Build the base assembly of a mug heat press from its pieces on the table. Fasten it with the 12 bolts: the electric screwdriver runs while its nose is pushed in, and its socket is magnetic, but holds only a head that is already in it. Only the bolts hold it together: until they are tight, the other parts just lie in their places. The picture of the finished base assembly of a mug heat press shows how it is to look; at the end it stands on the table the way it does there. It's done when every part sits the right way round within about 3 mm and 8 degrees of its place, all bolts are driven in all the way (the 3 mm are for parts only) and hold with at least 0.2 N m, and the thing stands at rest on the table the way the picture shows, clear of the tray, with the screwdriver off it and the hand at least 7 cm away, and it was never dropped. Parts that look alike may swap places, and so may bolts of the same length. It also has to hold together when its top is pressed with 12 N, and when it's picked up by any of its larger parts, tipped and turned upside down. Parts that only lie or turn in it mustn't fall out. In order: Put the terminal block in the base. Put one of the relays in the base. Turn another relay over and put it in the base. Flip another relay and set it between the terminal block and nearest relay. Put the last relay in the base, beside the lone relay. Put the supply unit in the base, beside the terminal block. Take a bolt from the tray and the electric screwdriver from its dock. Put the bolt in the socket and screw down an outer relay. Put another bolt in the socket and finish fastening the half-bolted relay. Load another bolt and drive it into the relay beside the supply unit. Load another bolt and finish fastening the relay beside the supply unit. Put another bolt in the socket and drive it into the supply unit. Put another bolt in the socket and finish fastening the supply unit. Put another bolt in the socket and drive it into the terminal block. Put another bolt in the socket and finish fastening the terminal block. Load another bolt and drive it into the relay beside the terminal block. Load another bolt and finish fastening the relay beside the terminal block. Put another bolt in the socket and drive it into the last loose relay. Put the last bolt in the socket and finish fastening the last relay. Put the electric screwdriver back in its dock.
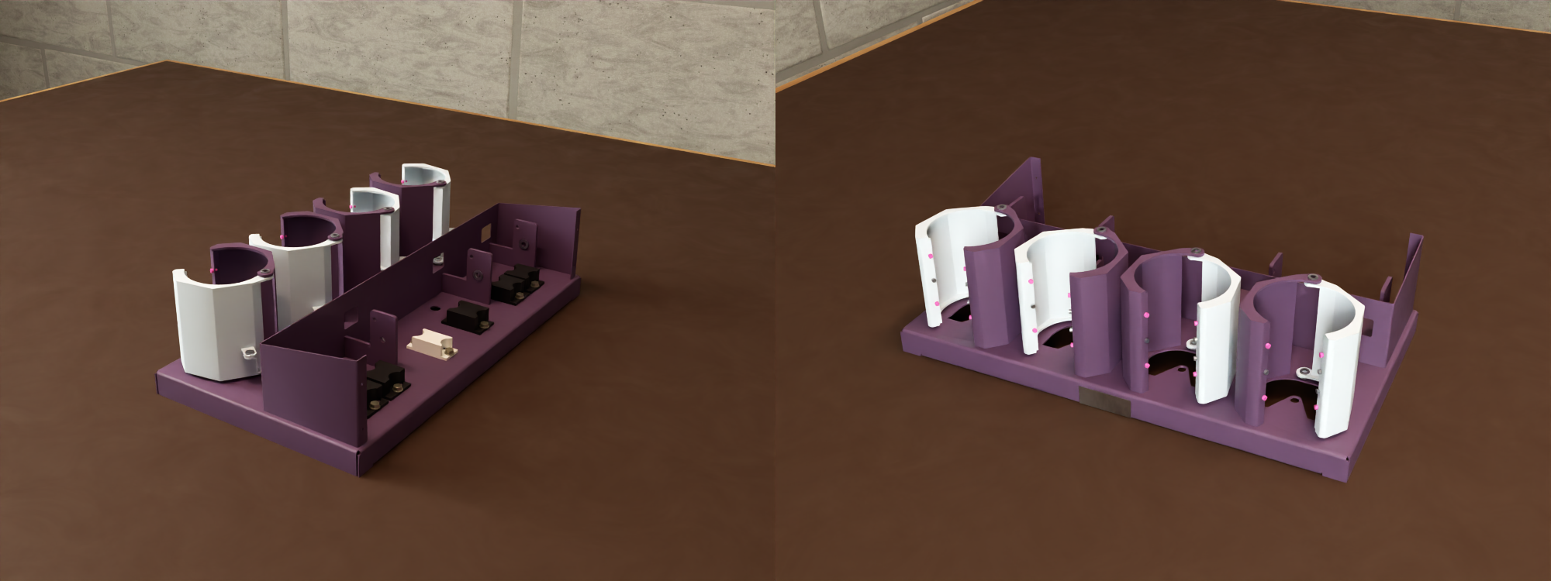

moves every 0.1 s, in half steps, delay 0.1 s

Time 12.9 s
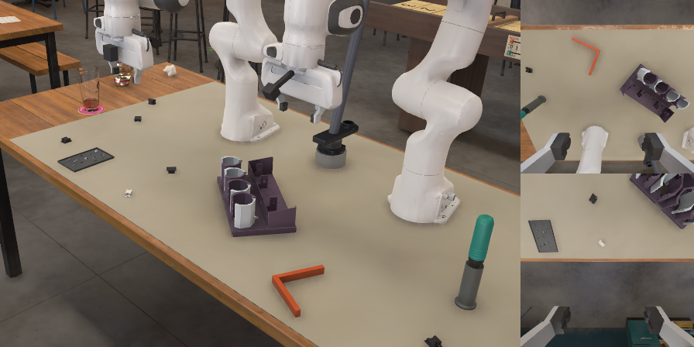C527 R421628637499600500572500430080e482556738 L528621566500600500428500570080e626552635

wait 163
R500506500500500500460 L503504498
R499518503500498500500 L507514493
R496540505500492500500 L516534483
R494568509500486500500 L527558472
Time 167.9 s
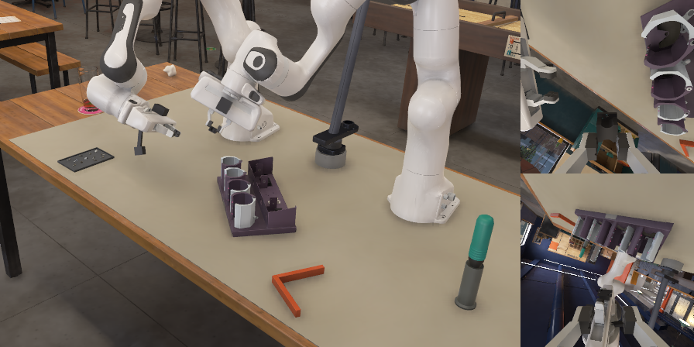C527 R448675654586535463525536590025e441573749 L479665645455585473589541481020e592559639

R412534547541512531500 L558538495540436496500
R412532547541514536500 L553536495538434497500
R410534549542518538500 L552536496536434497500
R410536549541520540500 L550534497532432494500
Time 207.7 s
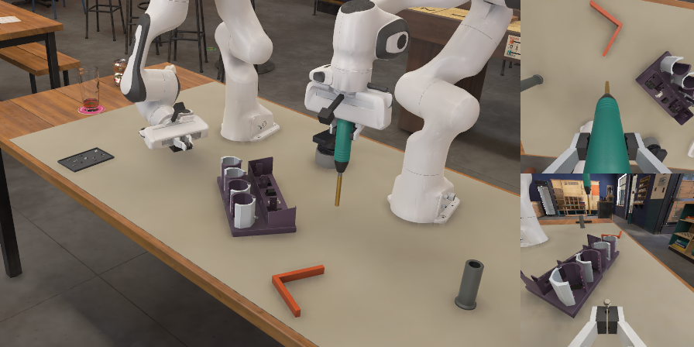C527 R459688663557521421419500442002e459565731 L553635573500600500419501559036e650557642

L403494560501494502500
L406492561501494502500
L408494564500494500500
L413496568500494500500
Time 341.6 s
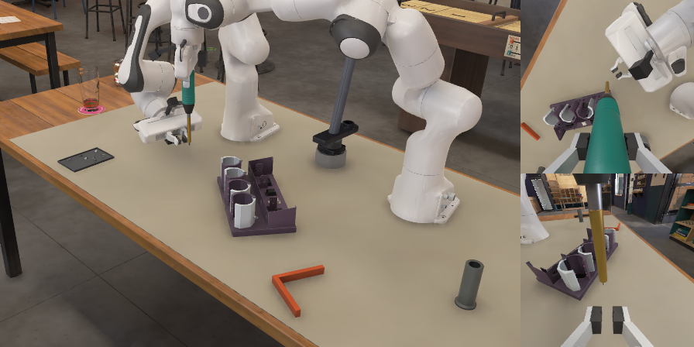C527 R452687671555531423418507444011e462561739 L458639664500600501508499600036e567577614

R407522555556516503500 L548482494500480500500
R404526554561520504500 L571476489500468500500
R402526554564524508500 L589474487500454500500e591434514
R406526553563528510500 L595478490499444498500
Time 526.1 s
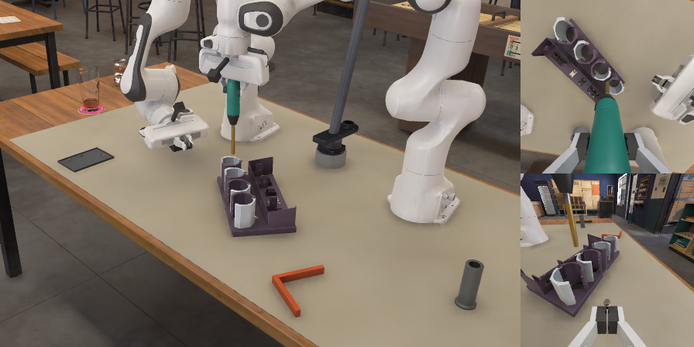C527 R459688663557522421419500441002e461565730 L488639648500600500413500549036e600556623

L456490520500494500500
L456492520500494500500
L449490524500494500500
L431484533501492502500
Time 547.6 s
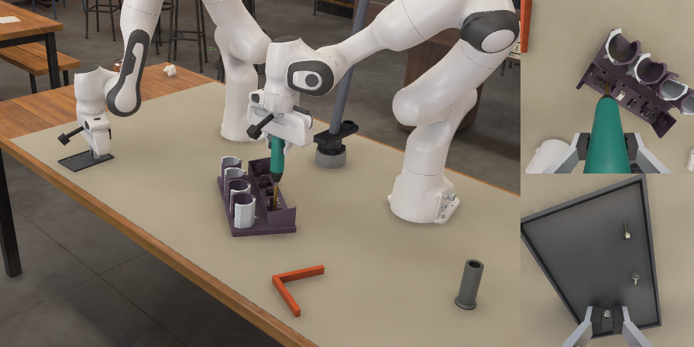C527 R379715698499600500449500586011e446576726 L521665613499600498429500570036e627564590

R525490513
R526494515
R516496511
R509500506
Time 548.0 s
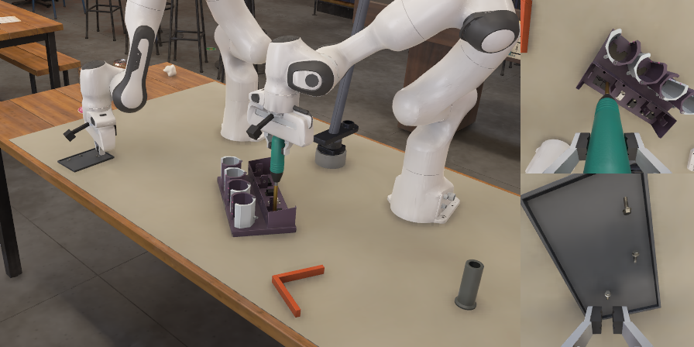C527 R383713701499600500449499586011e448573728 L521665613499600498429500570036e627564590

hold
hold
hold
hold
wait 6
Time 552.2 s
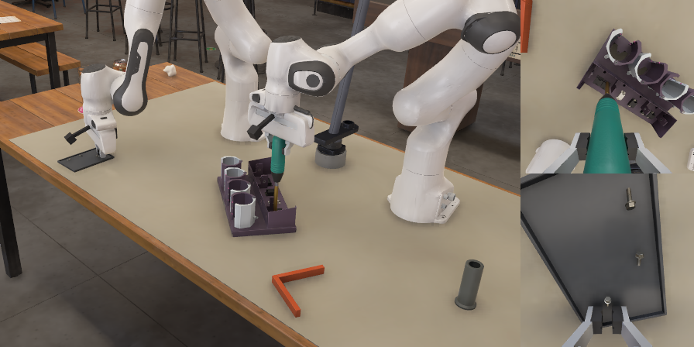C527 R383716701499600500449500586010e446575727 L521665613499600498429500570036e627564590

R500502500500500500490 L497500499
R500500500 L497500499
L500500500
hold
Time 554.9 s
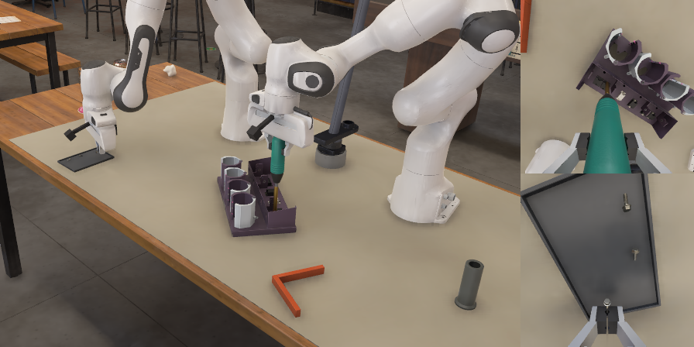C527 R383712701500600499451501587002e449572729 L521666613499600499429500570036e627564590

R519464493492542491500e528476511 L502510499
R536464482489558486500 L502510499
R544466480487568482500
R542468481489572479500 L501508502
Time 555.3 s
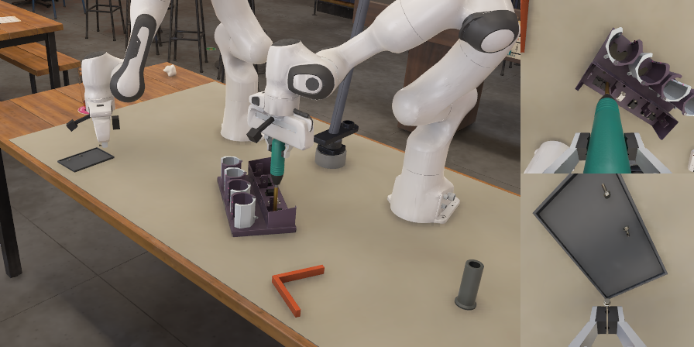C527 R388706699505599492482509598002e453568731 L521667613499600499429500570036e626564590

R541474482490574476500
R539480483490574473500
R537484484494572471500
R536484482494570468500
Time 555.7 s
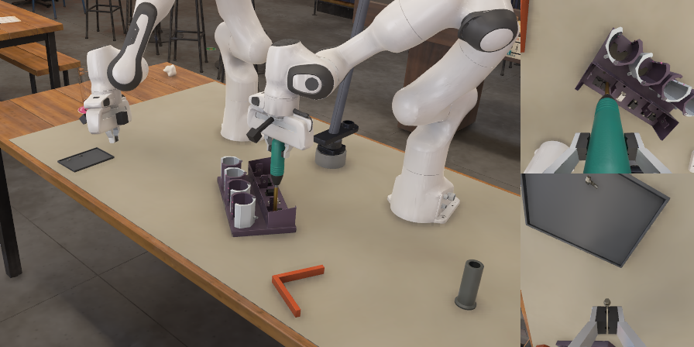C527 R397701695514597478539515591002e459564735 L521667613499600499429500570036e626564590

R536486482497570464500
R535488485498570463500 L502508499
R534492486499568461500
R534492486501566460500
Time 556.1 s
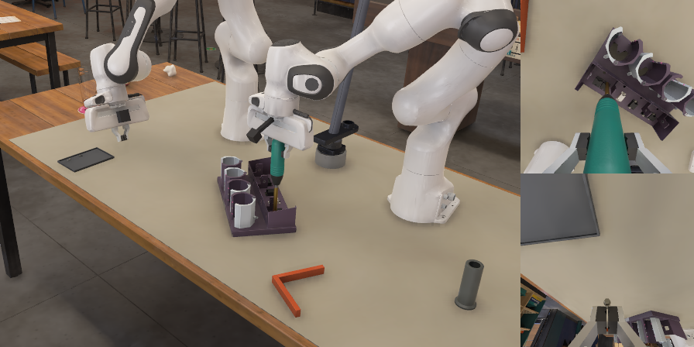C527 R405698691525590464585497552002e462562737 L521668613499600499429500570036e626564590

R534492486503566456500
R533492484505564455500 L500506500
R531492486506562452500
R531492486507560451500
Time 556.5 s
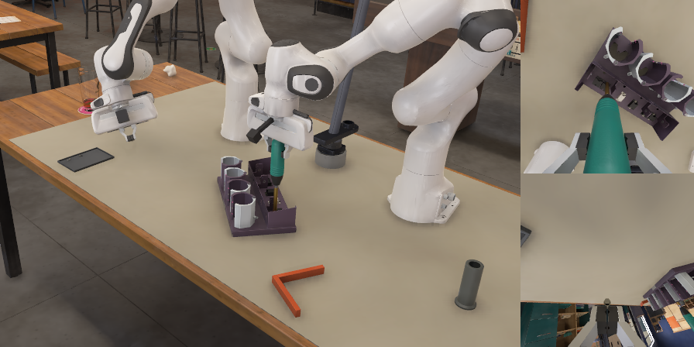C527 R413697688534581453593465507002e463561738 L521668613499600499429500570036e625564590

R531492486509558450500
R534494486510556447500 L502508499
R532492487512556443500
R532490487514552442500
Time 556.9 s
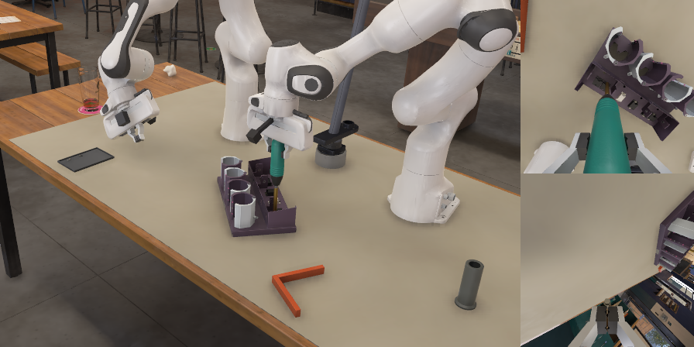C527 R419695686540572444572437471002e463561738 L521668613499600499429500570036e625564590

R532490487514550442500
R534490486514548439500
R535490485516544438500
R535488485518542437500
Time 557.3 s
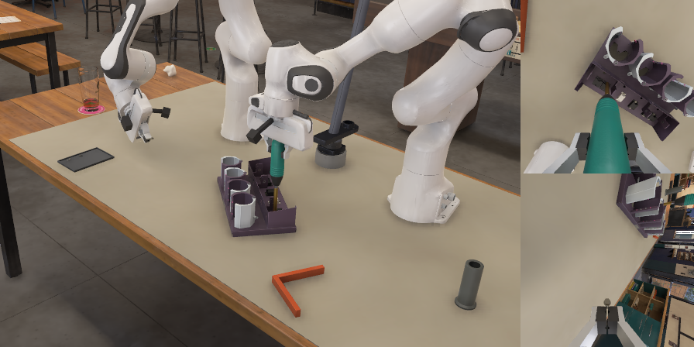C527 R426693683547560434522420444002e462561739 L521668613499600499429500570036e625564590

R535488485518540435500
R537488484520538434500
R540490485521534431500
R542490484521530431500
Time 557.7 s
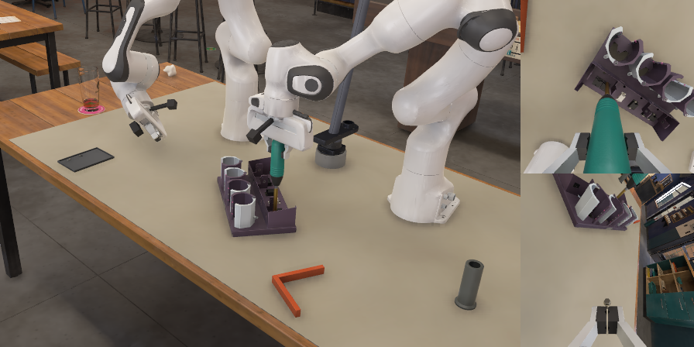C527 R434690679551546428466433434002e461562738 L521668613499600499429500570036e625564590

R545490482521528431500
R549488477522526430500
R556488472522522430500
R560490468520518434500
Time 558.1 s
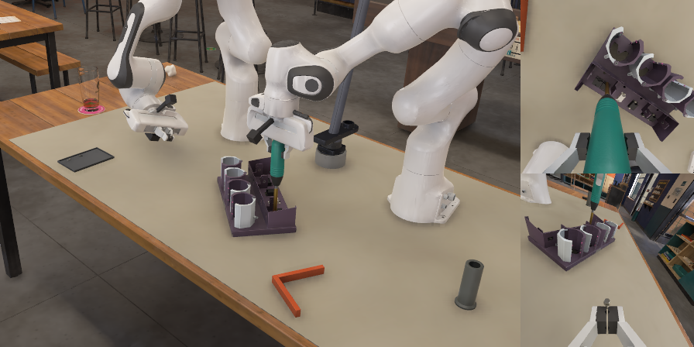C527 R444688675556530423427473437002e460563737 L521668613499600499428500569036e625564590

R559496459513512457500
R554504455505504481500
R540508459
R526510470500500500500
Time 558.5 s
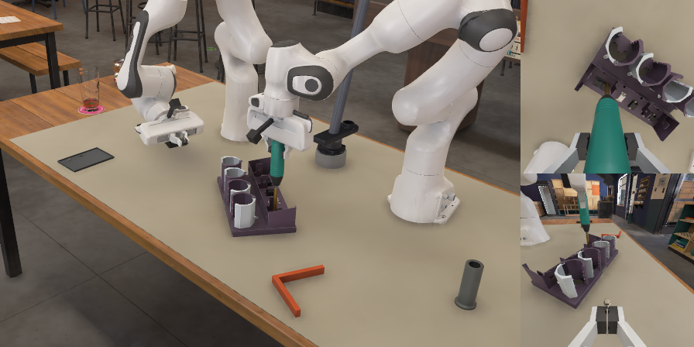C527 R456687666557521421419500441002e460564733 L521668613499600499429500570036e625564590

R511506484
hold
hold
hold
hold
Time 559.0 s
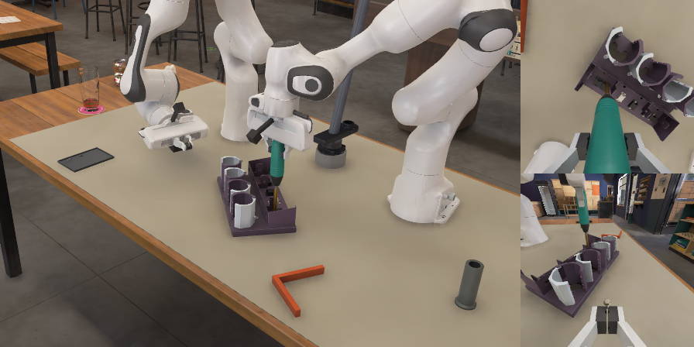C527 R458688663557522421419499441002e460565730 L521668613499600499429500570036e625564590

R500500500
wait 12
L502498499
L502488499
L502478499498498501500
L498466501
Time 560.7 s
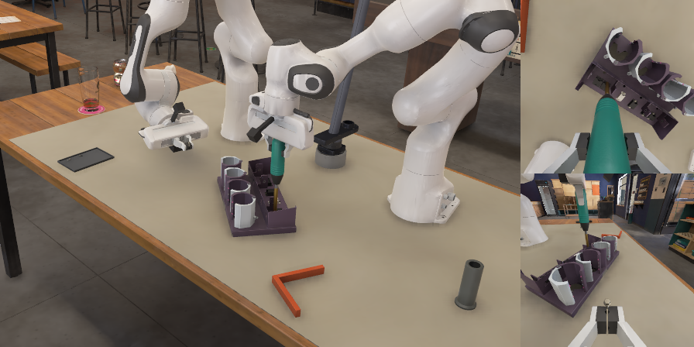C527 R458688663557522421419499441002e460565730 L521667613499600499429500570036e626564590

L492442503500496500500
L482424504502496499500
L461416513502494499500
L438420522500494500500
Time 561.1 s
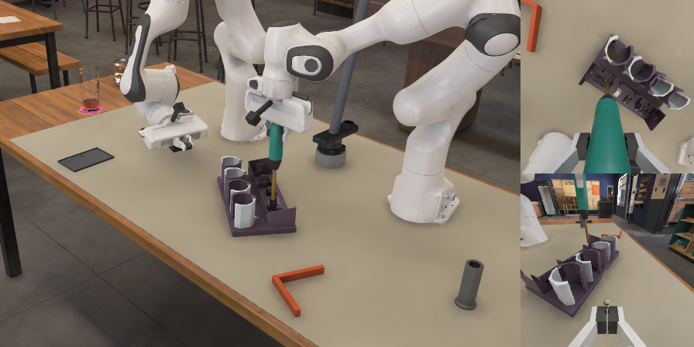C527 R458688663557522421419499441002e460565730 L518654614499600499427500568036e630565589

L427424526500492500500
L423426524500490500500
L424424521500490500500
L425422523498490501500
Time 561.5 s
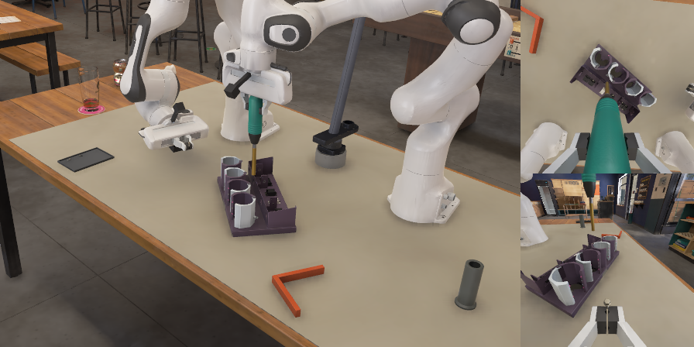C527 R458688663557522421419499441002e460565730 L501636619500600499422500562036e617560597

L425422523498490501500e445480567
L425424523498490501500
L430430520499490503500
L435436517499490503500e450496564
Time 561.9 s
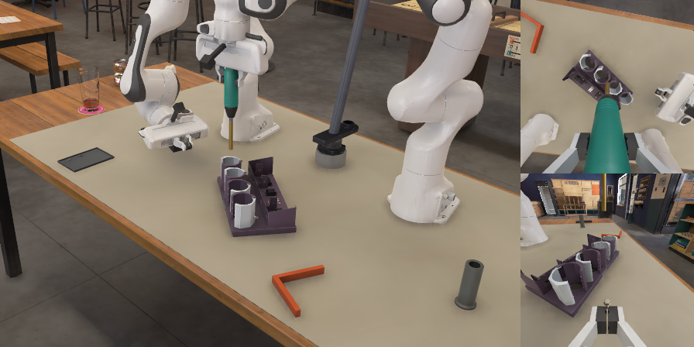C527 R458688663557522421419499441002e460565730 L486621624500600498417501556036e605557612

L441440527499490503500e446508524
L443442549499488503500
L456458574500488500500
L475480596500490500500
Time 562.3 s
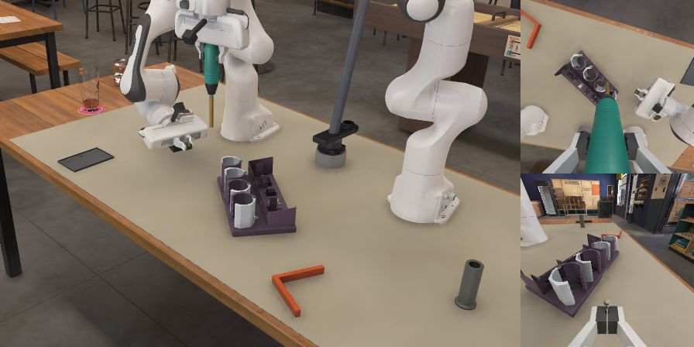C527 R459688663557522421419499441002e460565730 L475610631499600499413500549036e597559615

L484508599500490500500
L475532593500490500500
L463554577500492500500
L452568563501494502500
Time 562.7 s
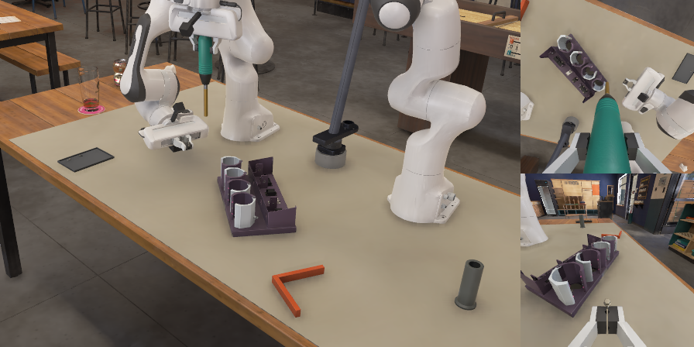C527 R458688663557522421419499441002e460565730 L470613650500600498409501542036e587563616

L448574553501494502500e430548494
L451572547
L462562538501498502500
L475544525
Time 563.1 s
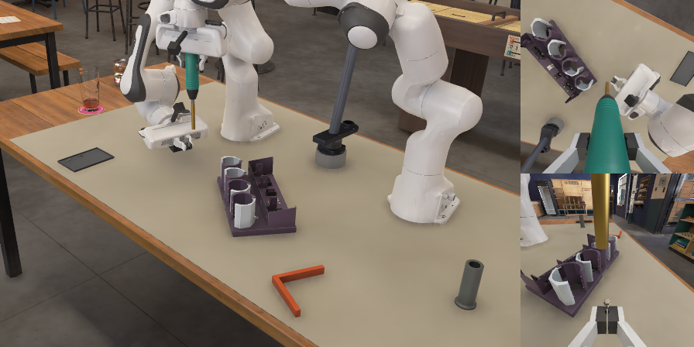C527 R459688663557522421419499441002e460565730 L460629661501600498408501538036e572572615

L487526510
L497510502
hold
hold
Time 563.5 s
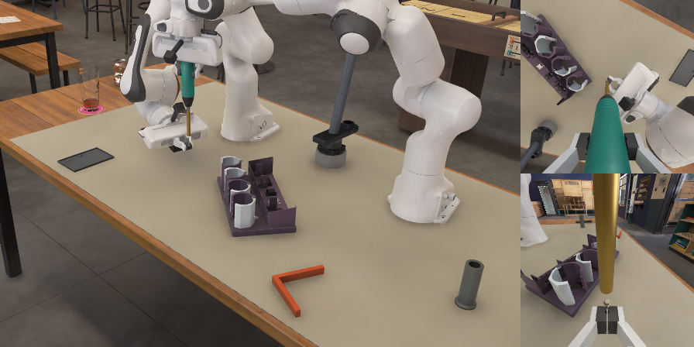C527 R458688663557522421419499441002e460565730 L458634664499600498408500538036e568576616

hold
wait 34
L500506500
L501516497
L501520497
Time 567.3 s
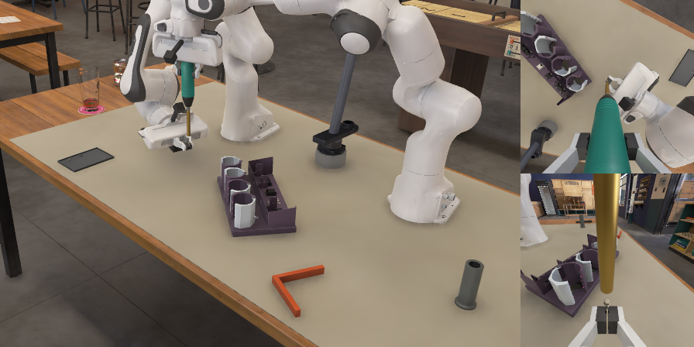C527 R458688663557522421419499441002e460565730 L458635664499600499408500538036e568576616

L500516500
R500498500 L501510502
L501506502
L499502498
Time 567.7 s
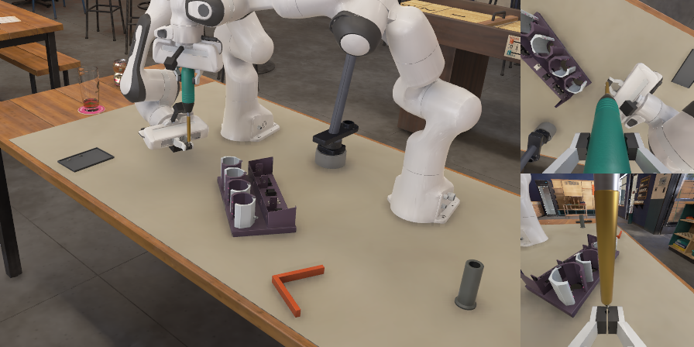C527 R458688663557522421419499441002e460565731 L458639663499600499408500538036e568576615

L499502498
hold
L502502499
hold
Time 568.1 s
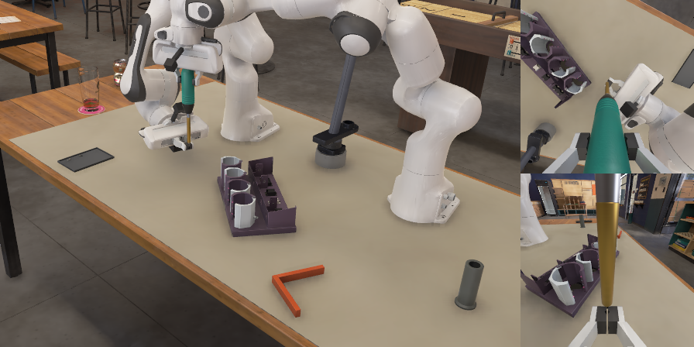C527 R458688663557522421419499441002e460565731 L458639663499600499408500538036e568576615

hold
hold
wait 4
L500500500500506500500
L500500500500526500500
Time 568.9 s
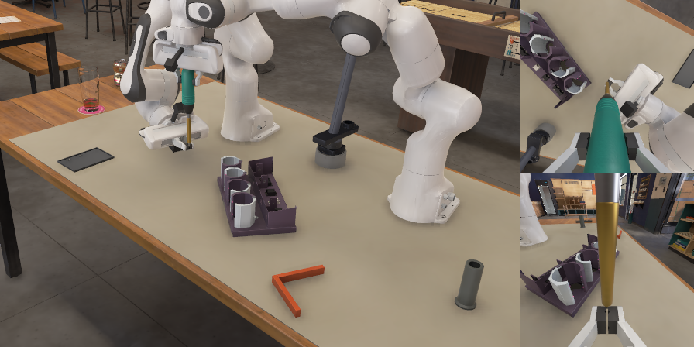C527 R459688663557522421419499441002e460565730 L458639663499600499408500538036e568576615

L500500500500546500500
L498500501500554500500e493510485
L498500501500554500500
L500500500500554500500
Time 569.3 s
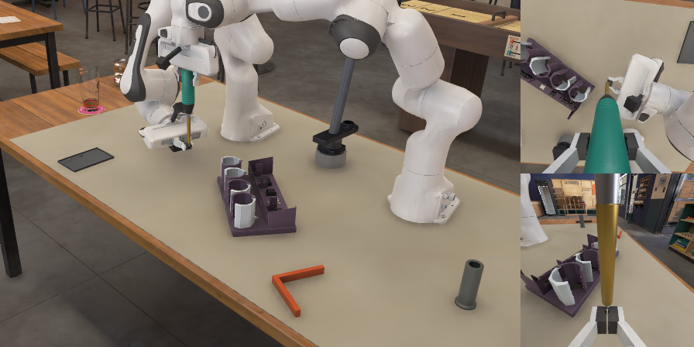C527 R458688663557522421419499441002e460565731 L458639663499600498426500567036e567577614

L500500500500556500500
L500500500500556500500
L500498500500554500500e495510484
L500498500500554500500
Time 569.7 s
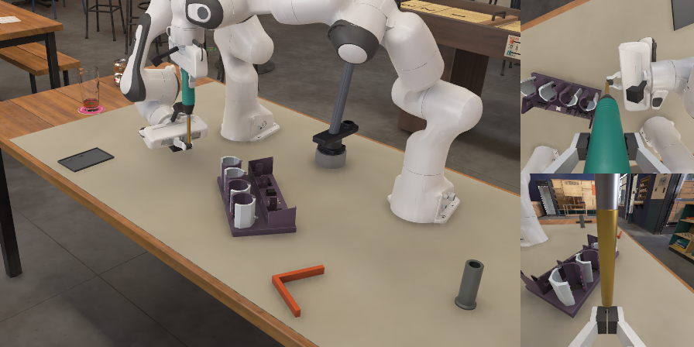C527 R458688663557521421419499441001e460565731 L458640663499600499459500591036e567579611

L500498500500554500500
L500498500500554500500
L499498498501550502500
L500498500501528502500
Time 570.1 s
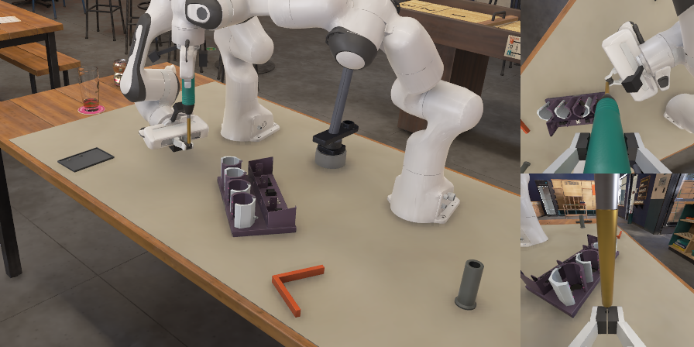C527 R458688663557522421419499441001e460565731 L458640663498600500504500600036e566581608

L500498500500508500500
hold
hold
hold
hold
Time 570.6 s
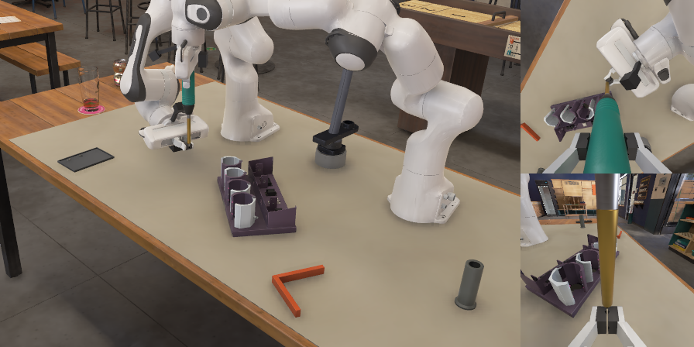C527 R458688663557522421419499441002e460565731 L458640663498600500507500600036e566581608

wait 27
R500502500500500500514
R500502500500500500507
L500498500
L500498500500502500500
R499498503
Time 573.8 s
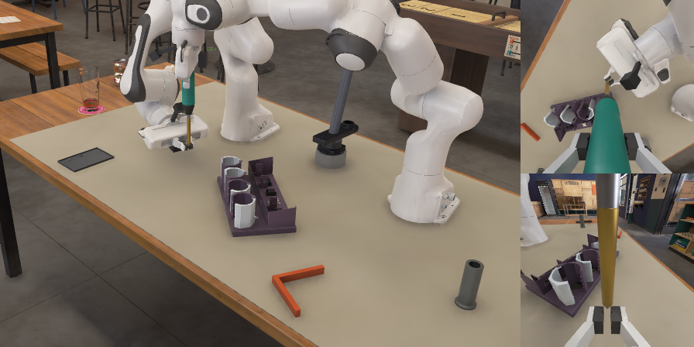C527 R458689663557522421419499441007e460565730 L458640663498600500507500600036e566581608

R493496511503500501500
R480494524507500503504
R460492541512500509500
R440492551521500515500 L502494499
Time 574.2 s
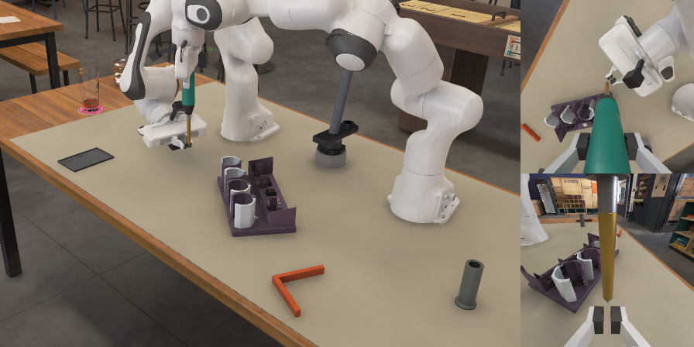C527 R457688666557524421419500441007e461564732 L458640663498600500508500600036e566581608

R419502543530500522500 L510486494
R404514531536500527500 L523480484e522486482
R398522521539498532500 L546480467
R395524516540494539500 L568484451
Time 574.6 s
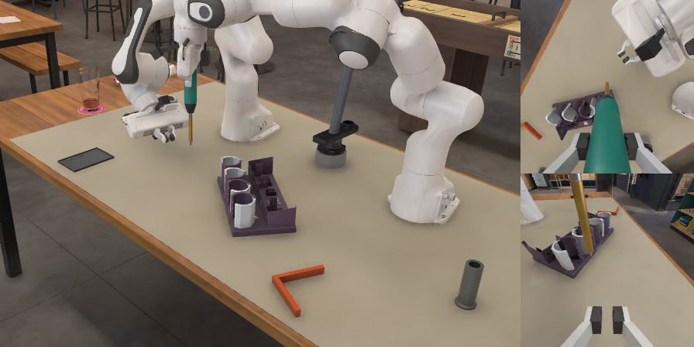C527 R441688674552546428419500442011e465560738 L460638662498600500508500600036e568579606

R395526516538482550500 L584490441e588454455
R398526518531470558500 L589496435499498498500
R402522516526460561500 L590498433501494497500e594468458
R405518514522452559500 L590498433501488497500
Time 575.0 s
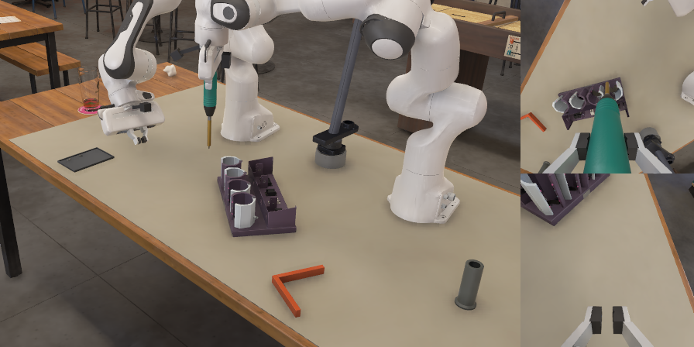C527 R416694679536580452431488428011e464562735 L479636649497600499507501600036e590569595

R407516513521444553500 L590498433501478497500e594486458
R411518515521440548500 L590498437501468497500
R412518514517436543500 L592498436501460497500
R412518514516432537500e475528466 L594498435501456497500
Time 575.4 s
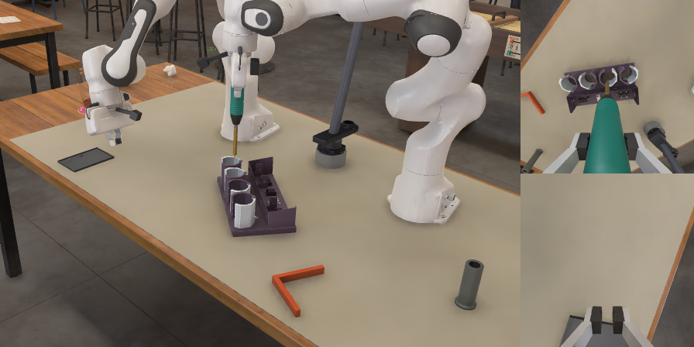C527 R399697682520594474467481407011e461565731 L495636637497600499492501600036e606567589

R410522514514430531500 L591498434501452497500
R408528515511428526500 L588504434501450497500
R405534517510428520500 L584518438501448497500
R405536517509434515500 L576540448502448499500
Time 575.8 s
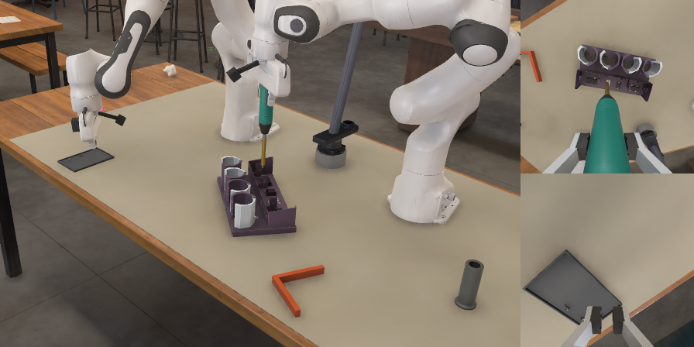C527 R380702685507599490521489403011e453571725 L515636623498600498459501591036e627569582

R410538514508446514500 L552570466502454499500
R419538513506458510500 L531590481502466499500
R441532508504474507500 L515586491499480498500
R465520505502486503500 L509570495500490500500
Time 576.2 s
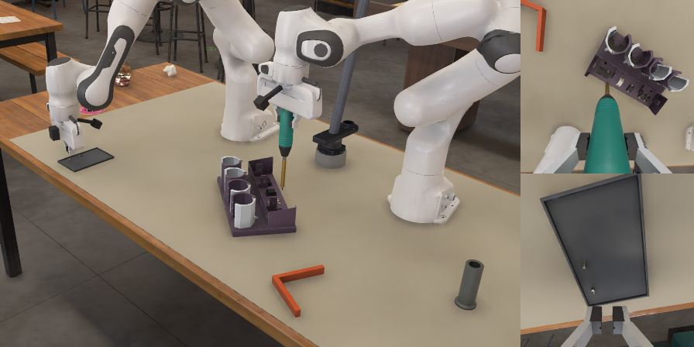C527 R361709688501600499559498419011e443582722 L526650615499600499432500573036e639571582

R486510500 L503550498
L499534498
L498516501
L500504500
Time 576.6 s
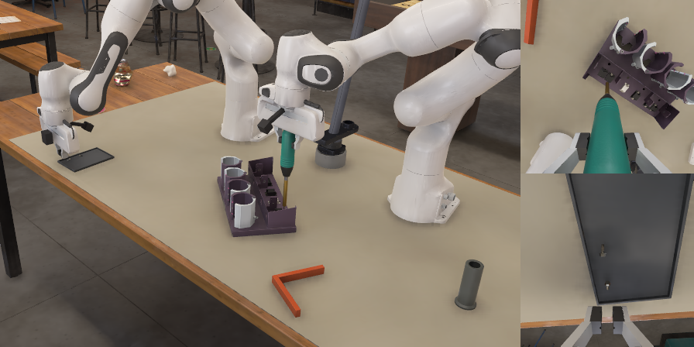C527 R356712689500600500564500423011e440585721 L527662615499600499429500570036e635569583

hold
hold
hold
hold
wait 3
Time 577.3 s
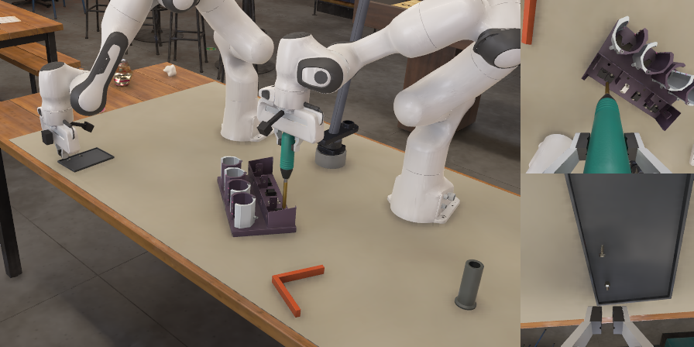C527 R356712689499600500564500423011e440585721 L527663615499600499429500570036e635569584

hold
hold
hold
hold
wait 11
